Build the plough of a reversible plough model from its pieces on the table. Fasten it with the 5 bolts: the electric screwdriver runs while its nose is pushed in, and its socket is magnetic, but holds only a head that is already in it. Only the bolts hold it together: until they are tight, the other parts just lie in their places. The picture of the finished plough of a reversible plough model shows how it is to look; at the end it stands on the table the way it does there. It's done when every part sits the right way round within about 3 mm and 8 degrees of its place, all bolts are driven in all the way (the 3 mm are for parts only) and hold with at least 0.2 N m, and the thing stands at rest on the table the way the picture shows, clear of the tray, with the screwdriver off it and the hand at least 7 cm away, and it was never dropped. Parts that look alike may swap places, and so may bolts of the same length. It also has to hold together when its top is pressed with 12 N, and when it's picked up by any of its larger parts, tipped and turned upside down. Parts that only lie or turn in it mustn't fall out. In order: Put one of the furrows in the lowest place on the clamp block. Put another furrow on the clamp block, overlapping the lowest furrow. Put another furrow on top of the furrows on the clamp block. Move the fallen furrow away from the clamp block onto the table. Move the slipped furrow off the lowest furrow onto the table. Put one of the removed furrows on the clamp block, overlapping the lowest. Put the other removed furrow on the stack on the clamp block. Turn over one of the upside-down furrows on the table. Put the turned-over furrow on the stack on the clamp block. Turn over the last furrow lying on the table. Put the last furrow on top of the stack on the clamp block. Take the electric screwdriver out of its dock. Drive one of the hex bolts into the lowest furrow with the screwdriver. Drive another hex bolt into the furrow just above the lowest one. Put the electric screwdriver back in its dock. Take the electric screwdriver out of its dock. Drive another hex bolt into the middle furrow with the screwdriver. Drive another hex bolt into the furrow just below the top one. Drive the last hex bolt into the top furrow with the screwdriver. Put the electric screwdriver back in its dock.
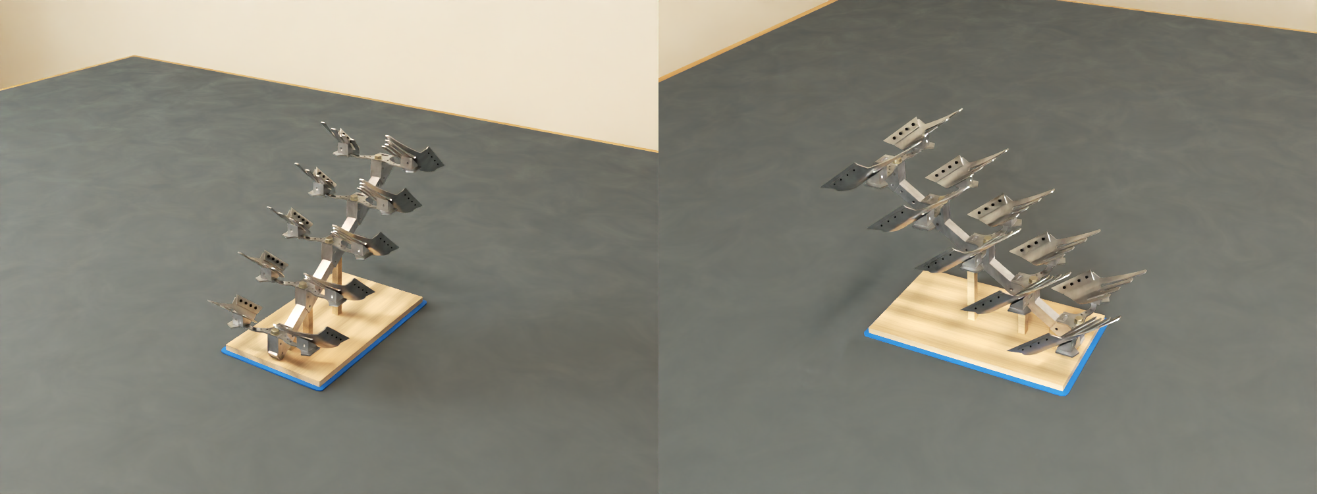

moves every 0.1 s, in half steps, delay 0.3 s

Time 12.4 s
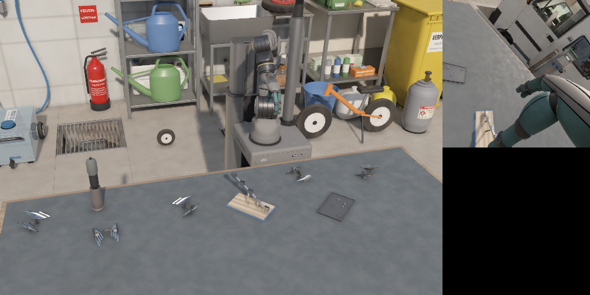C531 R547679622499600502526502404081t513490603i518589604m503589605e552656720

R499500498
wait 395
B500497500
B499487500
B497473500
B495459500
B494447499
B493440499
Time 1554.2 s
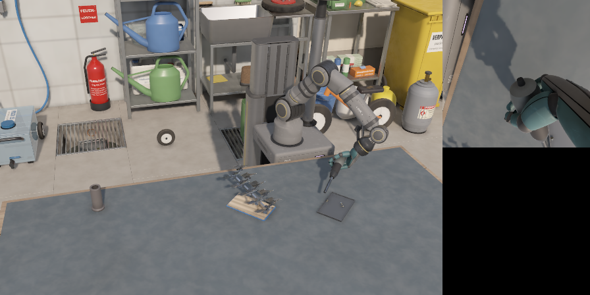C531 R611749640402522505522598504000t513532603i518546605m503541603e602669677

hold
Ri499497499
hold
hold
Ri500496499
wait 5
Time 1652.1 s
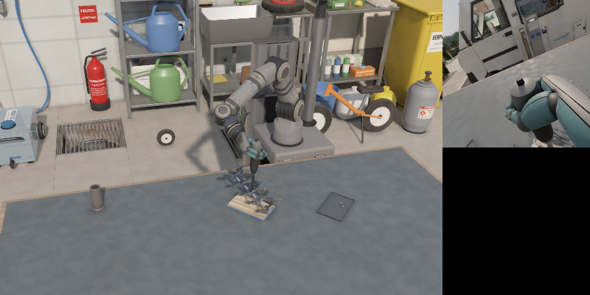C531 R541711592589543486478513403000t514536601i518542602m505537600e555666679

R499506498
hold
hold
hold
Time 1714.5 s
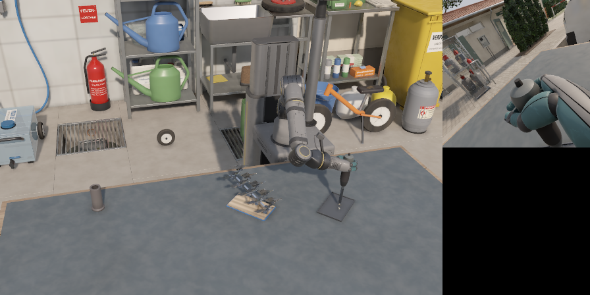C531 R622723603566530569569511428000t512531603i517545604m504542604e569676660

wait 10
R498496501t502505498i500496499
R498486501t502507497i500495498m500499499
R498472501t502507498
R500452500t501505499
R500440500497500503500
R501436502492498508500
R499442504485494514500
R498464507479492520500
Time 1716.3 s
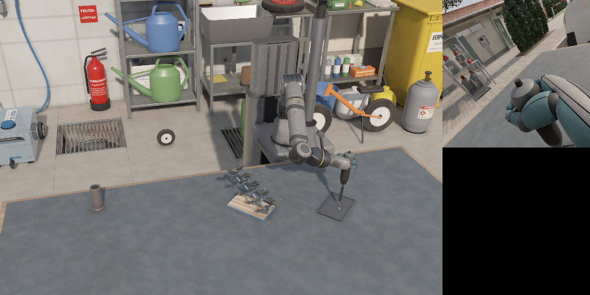C531 R621720603566530569569511428000t513534602i518543603m504541603e569675661

R496486509474488526500
R493506510471486529500
R489518511467482532500
R484524509467482532500
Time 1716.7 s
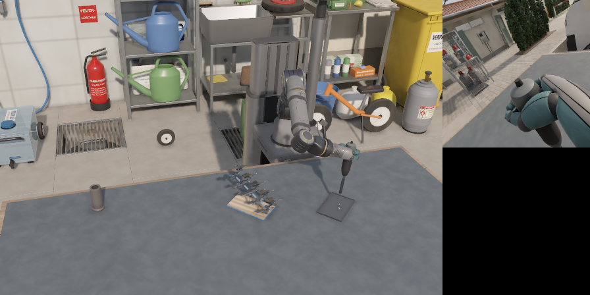C531 R621712603563538568570511429000t513533603i518543603m504541603e571672665

R482530509467480532500
R479532508467478532500
R479534508467476532500
R477536506467476532500i500497499
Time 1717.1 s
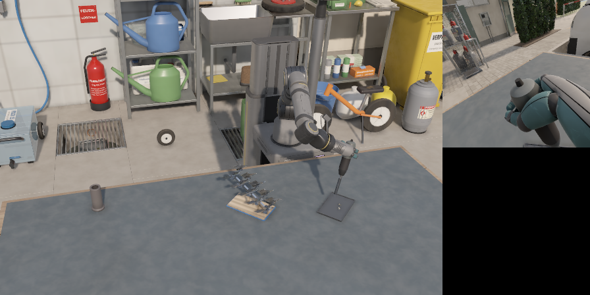C531 R619715605550558565574511433000t513533603i518543603m504541603e573670667

R474538505469474531500
R472540504469474529500
R469540502469472529500
R469542500471472529500
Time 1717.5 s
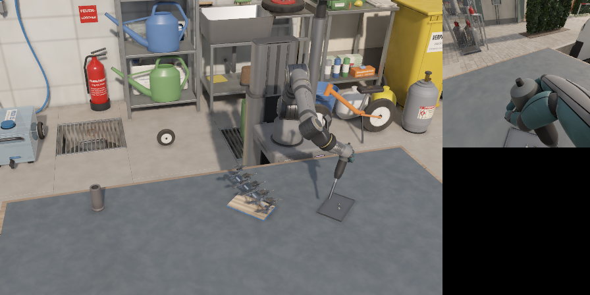C531 R616721606531575558580513441000t513533603i518544603m504541603e574668669

R469540500471470529500
R466540499473470528500
R466538497473468528500
R465540495475468528500
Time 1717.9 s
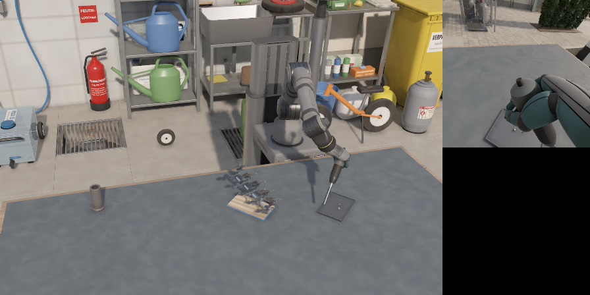C531 R610729606510587548585517450000t513533603i518544603m504541603e576667671

R465538493474466526500t500505498
R465538493474466526500
R465536493474464526500
R464536491475464528500
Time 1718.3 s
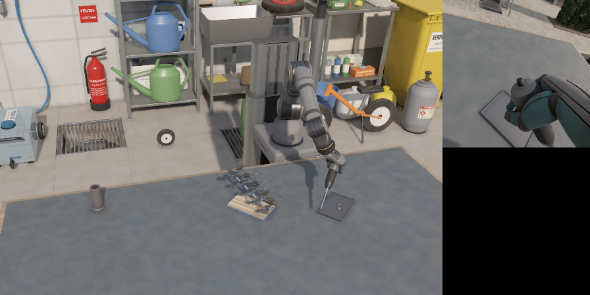C531 R604736605489593535590524462000t514533603i518544603m504541603e577666672

R464534489476464527500
R463534487476462527500
R463530487478462527500
R467528486478462527500
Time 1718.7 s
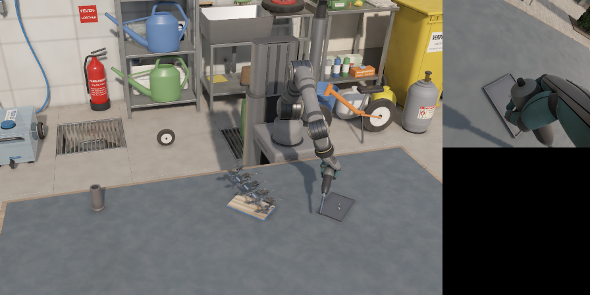C531 R598742603471594518591533476000t514534602i518544603m504541603e578666673

R469524486480462524500
R473520485482462524500t499504499
R474516482482462524500
R474514482482462526500
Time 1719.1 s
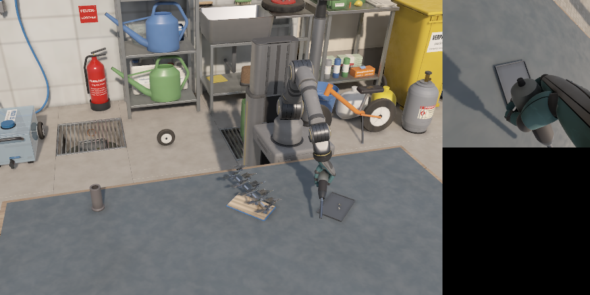C531 R591748600456590500589544490000t514534602i518544603m504541603e578666673

R477510484482460526500t500505499
R477506484484460525500
R477504484484460525500
R478502481486460525500i499497499
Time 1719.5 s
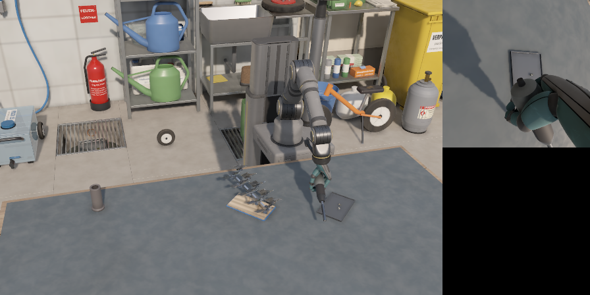C531 R586751597446582481583555504000t513533602i518544603m504541603e579665673

R480500479486460525500m500499500
R483496478486458525500
R485492477486458525500
R488488478486458525500
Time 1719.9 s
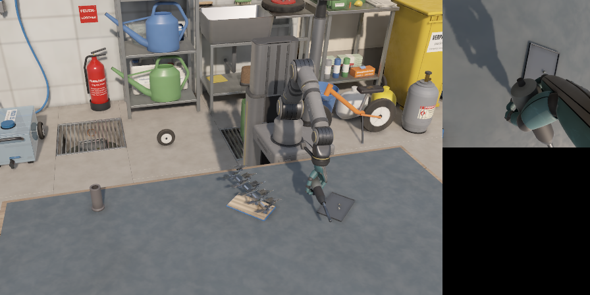C531 R582752593442572462572567516000t513533603i518544603m504541603e580665674

R490486480488458524500
R492484479488458524500m500499499
R494482479490458525500
R496480478489458526500
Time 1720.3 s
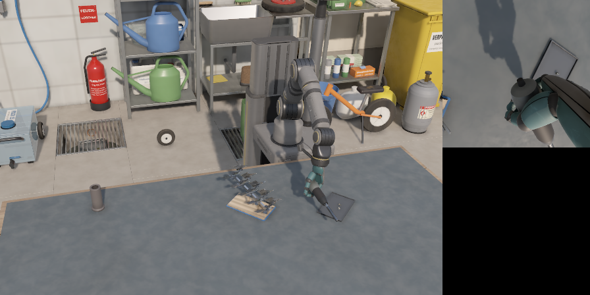C531 R580751589443561444557578526000t513533603i518545603m503541603e580665675

R496478478490458525500
R499476480490458525500
R500474479490458525500
R505470480490458525500
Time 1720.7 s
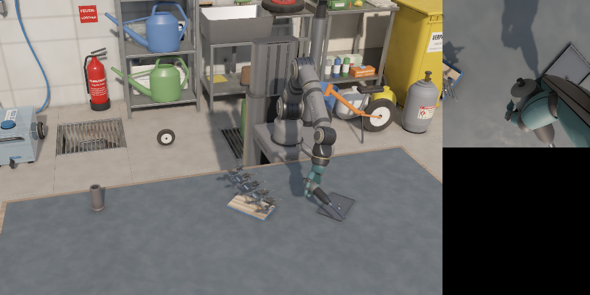C531 R579748585450549429539586533000t513533603i518545603m503541603e581664676

R507470481492460525500
R508472485494464522500
R507476488495470518500
R506482492495478514500
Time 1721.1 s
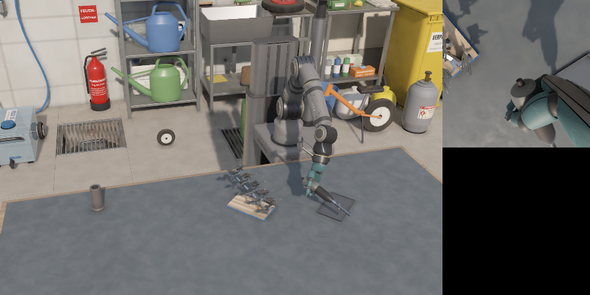C531 R579744581462539416518592535000t513534603i518545603m503541603e581663678

R505486495498484507500
Rm500498499
R499494498
hold
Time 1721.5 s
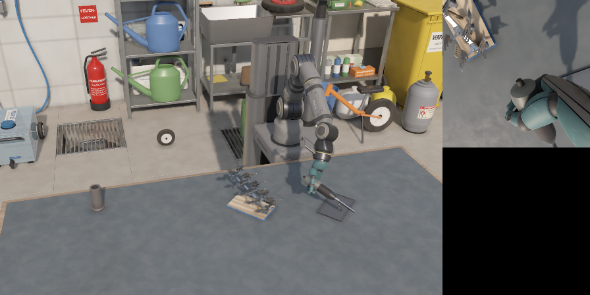C531 R581740579474533409501594533000t513534603i518545603m503541603e581662679

R499498498500500500500t501504499
R500498500
hold
hold
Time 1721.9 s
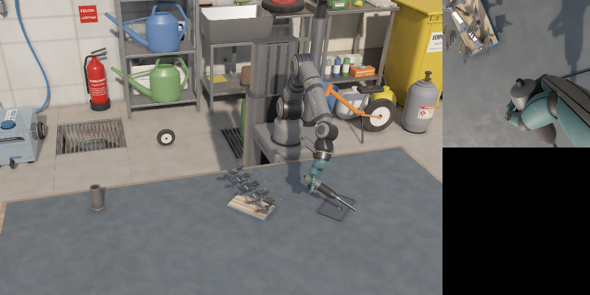C531 R582739578477532408498594533000t513534603i518545603m503540603e581662680

hold
B499500500
B490499500
B475498500
B460496500
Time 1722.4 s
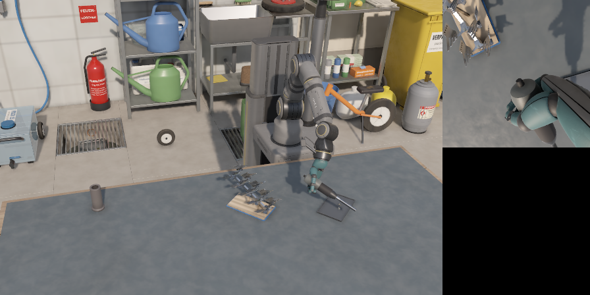C531 R582739578477532408498594533000t513534603i518545603m503540603e581662680

B452495500
Ri500497500 B453495500
B462497500
Ri500496499 B478498500
